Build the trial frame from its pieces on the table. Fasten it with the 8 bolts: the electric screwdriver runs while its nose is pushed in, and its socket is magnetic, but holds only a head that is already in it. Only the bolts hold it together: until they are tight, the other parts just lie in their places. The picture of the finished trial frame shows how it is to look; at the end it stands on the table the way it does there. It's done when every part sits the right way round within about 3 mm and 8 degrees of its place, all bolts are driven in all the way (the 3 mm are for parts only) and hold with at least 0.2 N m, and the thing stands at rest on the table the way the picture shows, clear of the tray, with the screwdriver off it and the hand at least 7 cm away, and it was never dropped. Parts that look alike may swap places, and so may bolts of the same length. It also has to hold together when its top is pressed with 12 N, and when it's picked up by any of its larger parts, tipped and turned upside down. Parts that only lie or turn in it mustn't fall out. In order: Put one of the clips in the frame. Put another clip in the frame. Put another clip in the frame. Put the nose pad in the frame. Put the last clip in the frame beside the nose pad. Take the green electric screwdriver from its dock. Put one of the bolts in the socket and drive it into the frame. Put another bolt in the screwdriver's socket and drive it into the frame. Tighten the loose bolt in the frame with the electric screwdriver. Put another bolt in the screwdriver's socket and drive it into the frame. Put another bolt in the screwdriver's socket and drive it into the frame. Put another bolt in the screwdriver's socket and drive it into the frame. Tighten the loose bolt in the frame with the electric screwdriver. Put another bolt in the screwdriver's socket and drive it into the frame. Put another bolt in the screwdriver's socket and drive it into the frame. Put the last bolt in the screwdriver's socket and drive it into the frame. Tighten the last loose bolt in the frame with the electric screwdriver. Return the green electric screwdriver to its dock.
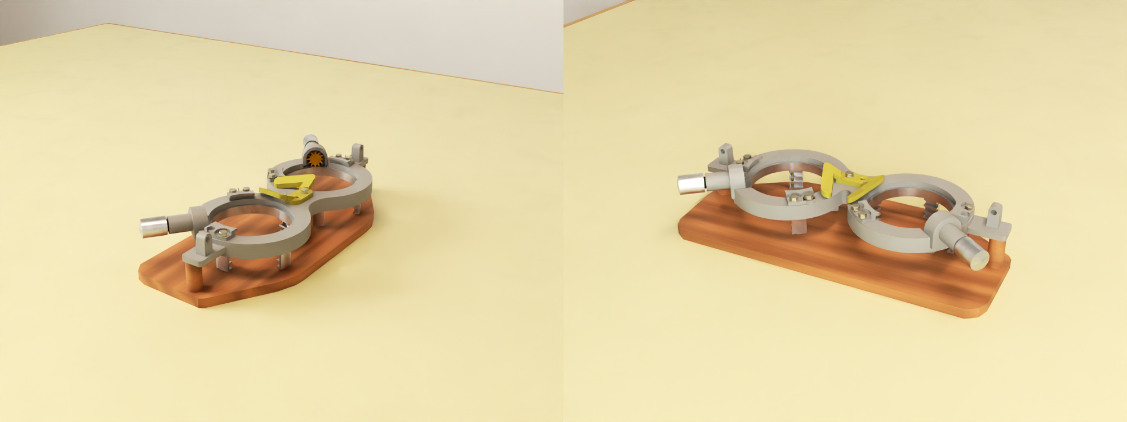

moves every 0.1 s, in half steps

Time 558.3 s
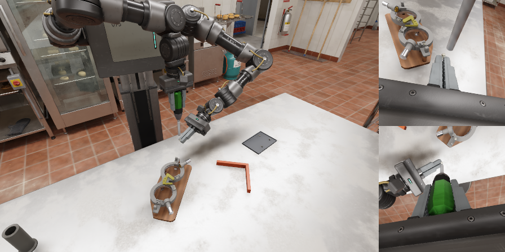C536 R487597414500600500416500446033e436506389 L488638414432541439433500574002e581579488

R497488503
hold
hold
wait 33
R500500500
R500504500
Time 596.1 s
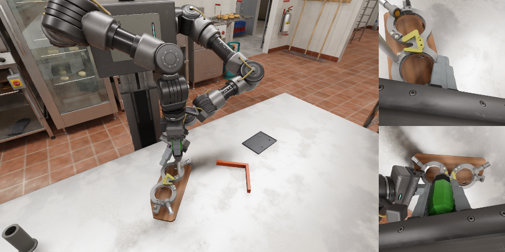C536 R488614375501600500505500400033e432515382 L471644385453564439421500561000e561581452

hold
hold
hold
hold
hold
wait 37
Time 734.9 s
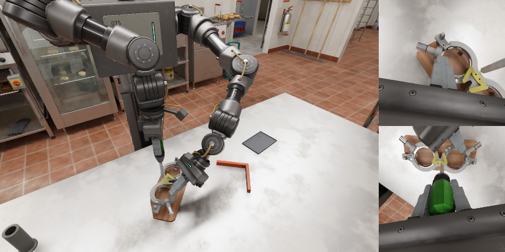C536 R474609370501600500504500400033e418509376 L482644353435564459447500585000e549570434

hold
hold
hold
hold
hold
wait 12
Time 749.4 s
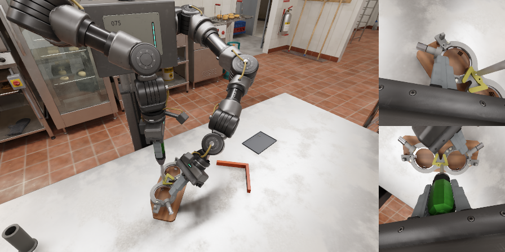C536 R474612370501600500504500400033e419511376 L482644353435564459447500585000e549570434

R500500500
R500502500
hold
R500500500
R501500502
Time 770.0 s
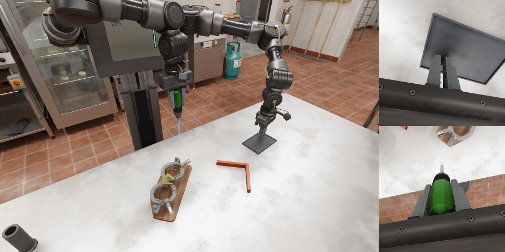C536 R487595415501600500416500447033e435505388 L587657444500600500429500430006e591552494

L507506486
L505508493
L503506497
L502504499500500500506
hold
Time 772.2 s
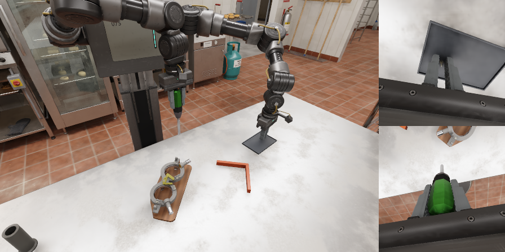C536 R487595415501600500416500447033e435505388 L588658442500600500429500430012e590553492

L496486501503496503500
L493478504506492508503
L492474506510488512500
L491474508513486515500
L491478508513486515496
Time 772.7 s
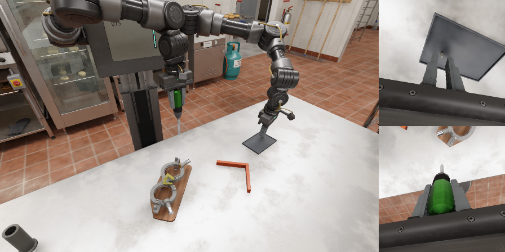C536 R487595415501600500416500447033e435505388 L586653444491599507435499424015e591551490

L491484505513488513500
L493494504510492509500
L496502501505496506505
L498504501501498502500
hold
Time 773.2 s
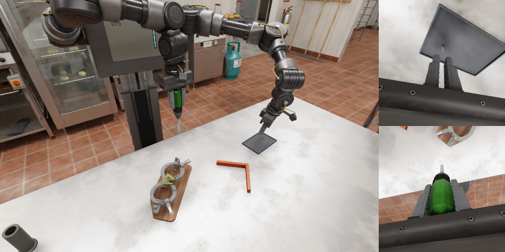C536 R487595415501600500416500446033e435505388 L585651444483598513440500420010e590551487

hold
hold
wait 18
L500502500
L501506502500498500500
L500514503500494500500
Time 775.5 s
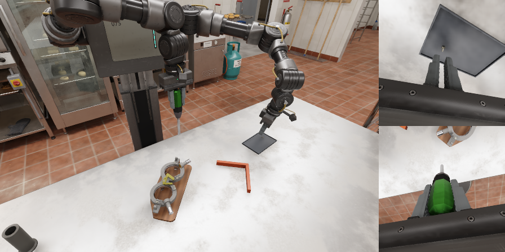C536 R487595415501600500416500447033e435505388 L585652444483598512440500420010e590552487

L501520502500492500500
L500522500500492500500
L499520498
L499514498
L498508501
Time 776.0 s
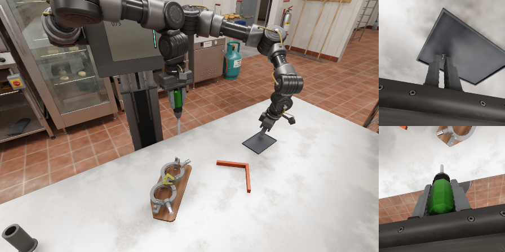C536 R487595415501600500416500447033e435505388 L585657444482598512445500417010e589555486

L498504501
hold
L500500500500498500490
hold
hold
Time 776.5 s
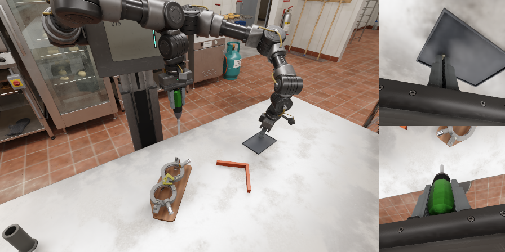C536 R487595415501600500416500447033e435505388 L585658444482598512445500416002e589555486

hold
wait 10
L497498500
L497494500
L496488498498502501500
L490484498497506503500
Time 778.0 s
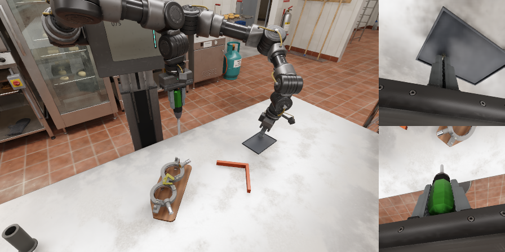C536 R487595415501600500416500447033e435505388 L585657444482598511445499417002e589554486

L475480495491512505500e506482513
L457478489483522511500
L439480483477532516500
L421484480470540520500
L410484476460546520500
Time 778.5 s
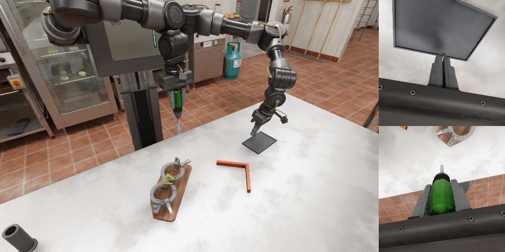C536 R487595415501600500416500447033e435505388 L572652441473596500428480434002e591552492

L400486474454550520500
L395486473452550517500
L395486470447548515500
L398486471446546514500
L398486471445546509500
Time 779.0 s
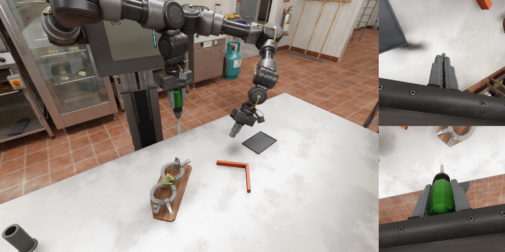C536 R487595415501600500416500447033e435505388 L544648433453585475414450489002e591555501

L398486471441544505500e495522507
L396486469440540503500
L396484469438538500500
L398484471435534497500
L400484471436530496500
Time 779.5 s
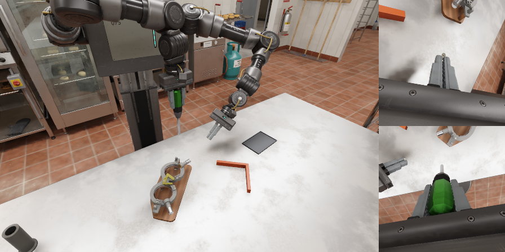C536 R487595415501600500416500447033e435505388 L516644425439564454422460548002e588564501

L400484471437528493500
L406484469443522490500e475556474
L419486468452516493500
L433488473464512494500
L450488477478506495500
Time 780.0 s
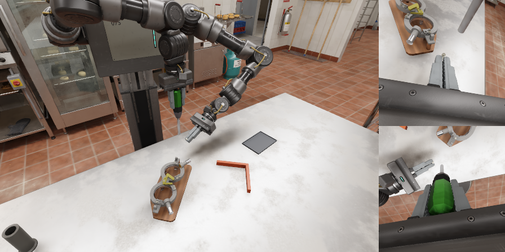C536 R487595415501600500416500446033e435505388 L493640417432543440432495573002e582578494

L465490483487502497500
L481496487
L491498492
hold
hold
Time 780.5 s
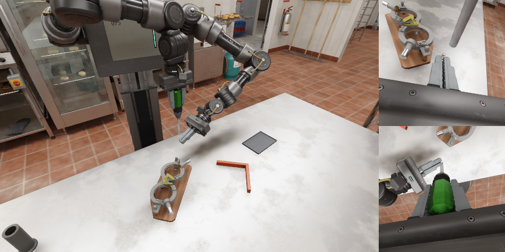C536 R487595415501600500416500447033e435505388 L488639413432540438433500574002e580582491

hold
hold
hold
hold
hold
hold
hold
L498500501
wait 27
R499500498
R500506497
R502512496
R503516495
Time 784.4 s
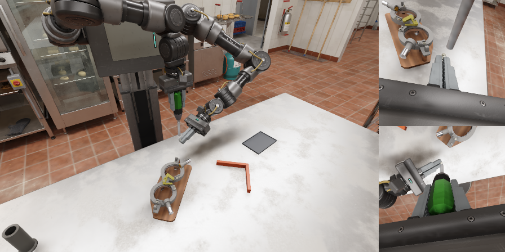C536 R487597414500600500415500447033e436506388 L488639414432540439433500574002e580582491

R503518495
R502516496
R502510499 L500498500
R500504500
R498500501
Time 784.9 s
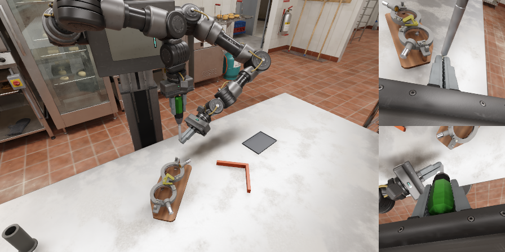C536 R488601413501600500416500447033e437509388 L488639414432540439433500574002e580582491

hold
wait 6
R501498502
R503500500500496500500
R502502499500482500500
R500502500500464500500
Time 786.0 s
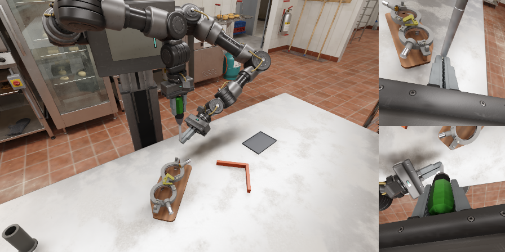C536 R488601413501600500419500442033e437509388 L488639414432541439433500574002e580582491

R498500501500436500500
R498500501500410500500
R498500501500400500500e502474514
R498498501499398498500
R500498503499398498500
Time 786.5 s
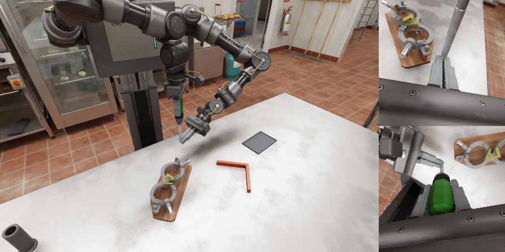C536 R488601414501600500495500400033e437504390 L488639414432541439433500574002e580582491

R500500500500400500500
R500500500500404500500
R500500500500412500500
R498498501500428500500
R498498501500450500500
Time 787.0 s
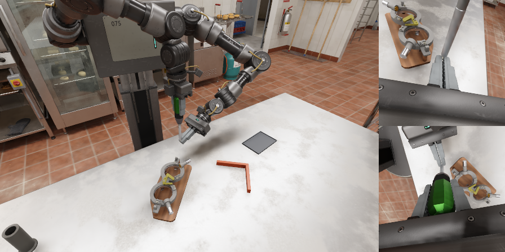C536 R488601414500600500567500426033e438499393 L488639414432541439433500574002e580582491

R498498501500474500500
hold
hold
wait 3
R501498502
R501496502500502500500
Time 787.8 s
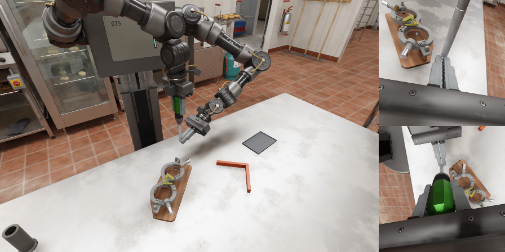C536 R488601414500600500572500431033e438499394 L488639414432541439433500574002e580582491

R500496500499514498500e500496500
R500500500499534498500
R498500501502564499500
R498500501502588499500
R500500500500598500500
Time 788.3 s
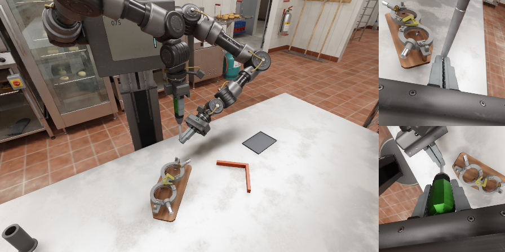C536 R488601414501600500534500406033e437501392 L488639414432541439433500574002e580582491

R500500500500600500500e501518492
R500500500500600500500
R500500500500600500500
R499500498500598500500
R499500498500592500500
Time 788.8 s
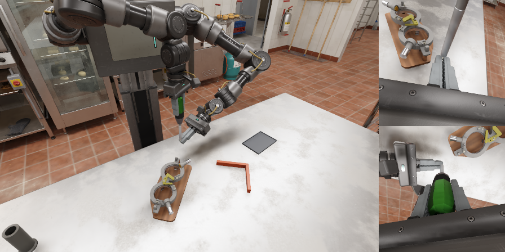C536 R488601414501600499444500417033e437507389 L488639414432541439433500574002e580582491

R498498501500574500500
R500498503500554500500
R498498501500528500500
hold
hold
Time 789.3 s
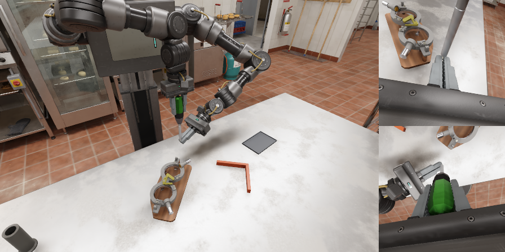C536 R488601414500600499415500447033e437510388 L488639414432540439433500574002e580582491

hold
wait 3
R500496500
R498492501
R498488501
R498486501
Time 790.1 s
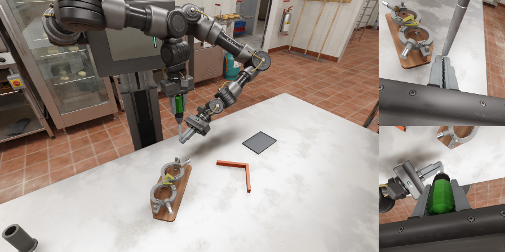C536 R488600414500600499416500446033e437509388 L488639414432540439433500574002e580582491

R495482504
R495480504
R497480505
R498484504
R497488503e498486504
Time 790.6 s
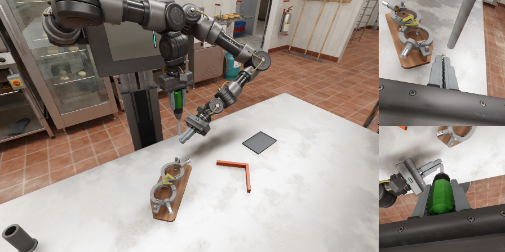C536 R487596415500600499416500446033e436506388 L488639414432540439433500574002e580582491

R498492501
R498496501
hold
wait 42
R500500500
R502504499
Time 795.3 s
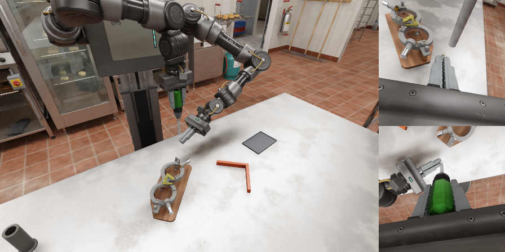C536 R487595415500600499416500446033e436505389 L488639414432540439433500574002e580581491

R502510496
R503516495
R503518495
R502516496
R500510497
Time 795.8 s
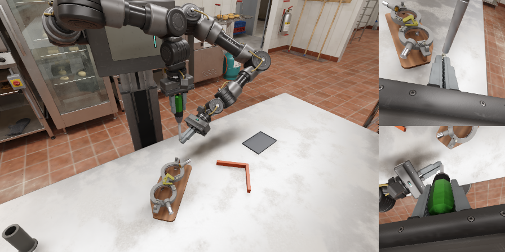C536 R488599413500600499416500446033e437508388 L488639414432540439433500574002e580581491

R500504500
hold
hold
hold
hold
R498498501
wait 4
R498500501
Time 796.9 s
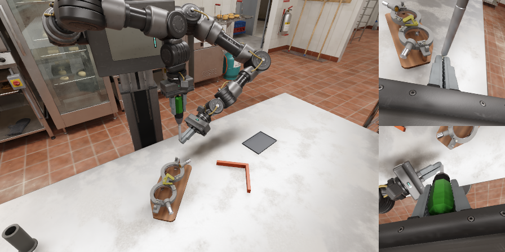C536 R488601413500600499416500446033e437509388 L488639414432540439433500574002e580581491

R498502501500488500500
R500502500500470500500
R500500500500442500500
R501498502500416500500
R501498502500404500500
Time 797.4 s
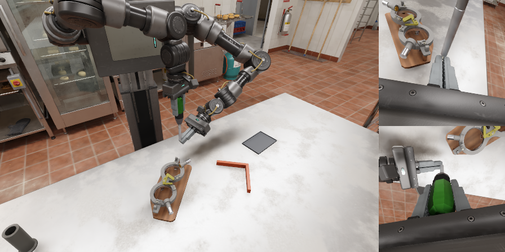C536 R488601413500600499444500417033e437507389 L488639414432541439433500574002e580581491

R501498502500400500500e500474513
R500500500502396499500
R498500501502396499500
R500498503500402500500
R500496503500408500500
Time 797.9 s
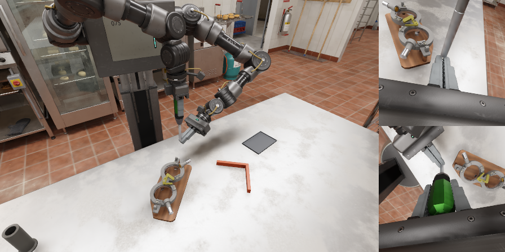C536 R488601414500600500535500406033e438502392 L488639414432540438433500574001e580582491

R498496501502424499500
R498496501502444499500e498482507
R500496500502468499500
hold
hold
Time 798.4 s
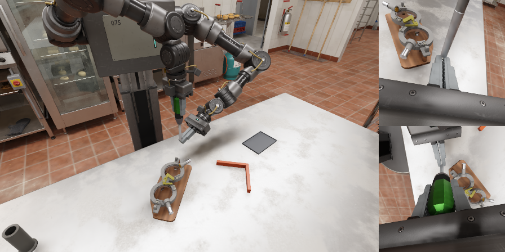C536 R488601414501600500572500431033e438498394 L488638414432540438433500574002e580581491

R500496500500500500500
hold
hold
L498502501500500500514
L498502501500500500510
hold
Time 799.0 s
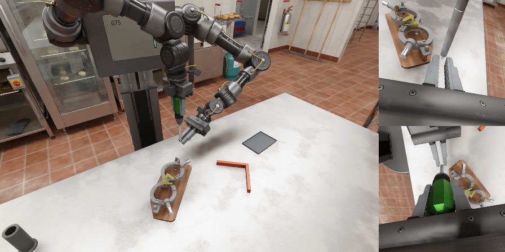C536 R488601414501600500572500431033e438498394 L488639414432540438433500574016e580582491

R498498501
L500500500
L501502502
L501504502
R500494500 L504510505
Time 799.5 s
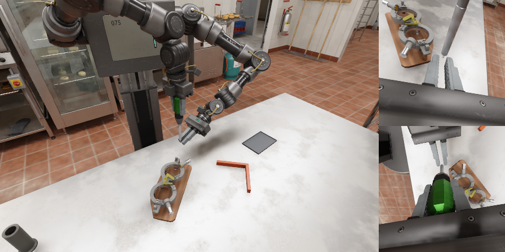C536 R488601414501600500572500431033e438498394 L488639414432540438433500574012e580582491

R500490500 L505516506
R500484500 L506518508
R498482501 L506516508
R498484501 L505512506
R498488501 L501506504
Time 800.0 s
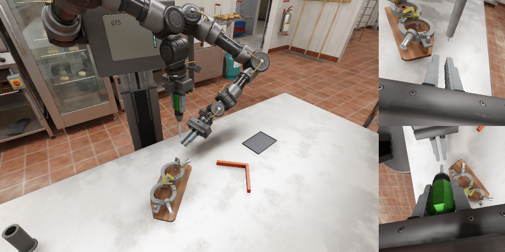C536 R488598414501600500572500431033e437496394 L490643415432540438433500574012e579583493

R500492500 L500502503
hold
L500500500
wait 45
R499498498
R498498491500502500500 L503500503
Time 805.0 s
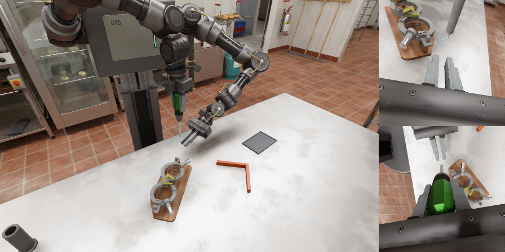C536 R488597413501600500572500431033e437496395 L490644416432540438433500574012e579583493

R496498483500506500500 L507498505502500499500
R492498468500510500500 L507488502
R486500452500516500500 L502478493503498497488
R482502432500524500500 L493468480506496495500
R479504416500528500500 L484460462508496494500e504482458
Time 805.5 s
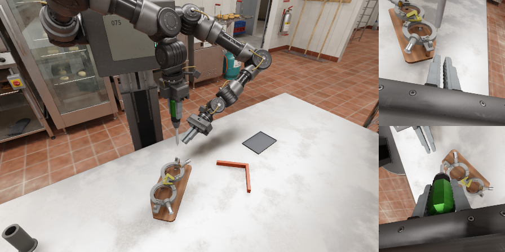C536 R486598403500600500563500422033e432497390 L491640415434543438432500573007e581580492

R477506407500530500500 L474462441508494494500
R478506404499530498500 L464470426508492491500
R476506403499530498500 L459480417509492490500
R476508405500530500500 L458492412511492491500
R476508405500532500500 L457500408511492491500e450490393
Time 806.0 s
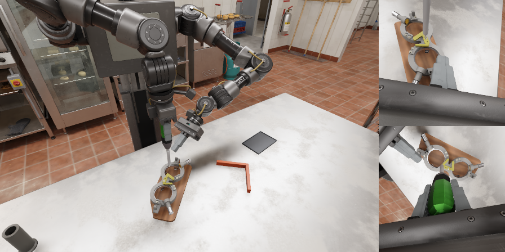C536 R479601374501600501535500406033e423502381 L481633392443554439426499568000e574579470

R476510405498532501500 L457506408509492490500
R477508407498530501500 L457514411509492490500
R479508416499528498500 L459524420509492492500
R485510429499524498500 L465530430506492492500
R488516442499520498500 L470534442505494493500
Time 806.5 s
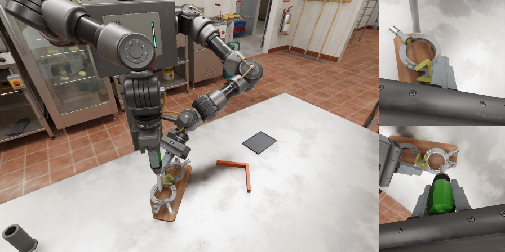C536 R474604351501600500510500400033e420509377 L470639369452563440422500562000e557578446

R492516462497514500500e504532492 L477528460
R495516478498508501500 L483522473502498499500
R498512491 L488514486
R500508500 L493508495
hold
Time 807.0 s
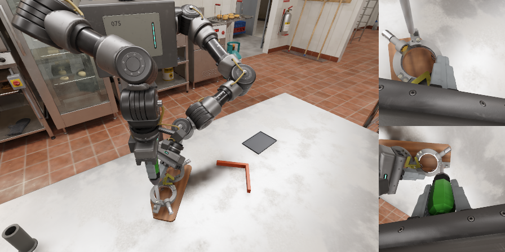C536 R473608347500600500505500400033e421515376 L466644364453565440421500561000e549581441

hold
L500498500
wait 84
R501500502
R503502503
R504506505
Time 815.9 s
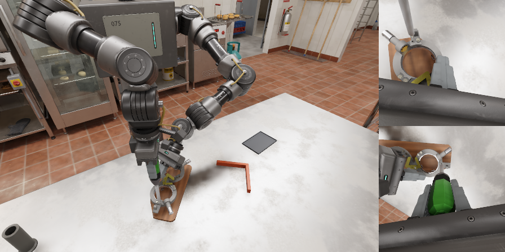C536 R473609347501600500505500400033e421515376 L466644364453564440421500561000e549581441

R504510505
R503508503
R500504500
hold
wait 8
R500498503
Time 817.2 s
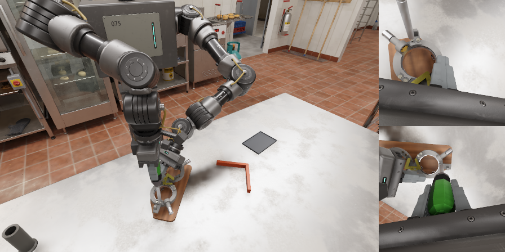C536 R473611348501600500505500400033e422517376 L466644364453564440421500561000e549581441

hold
R501500502
hold
R501500502
R500500500
